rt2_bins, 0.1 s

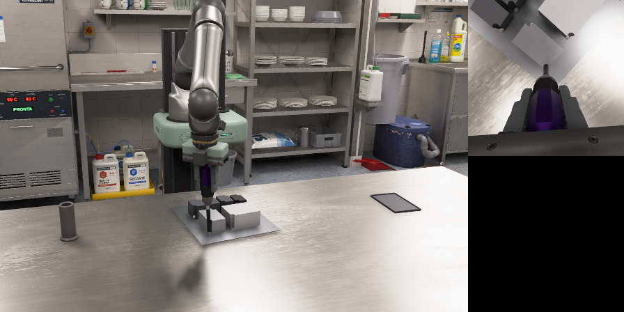R 609 -87 154, -8 6 -99, 63 78 0, 31. Base. Camera 1755 -408 595, -91 31 -29, 32 95 2

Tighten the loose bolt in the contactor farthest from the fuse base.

0 128 128 130 128 128 128 255 128 128 128
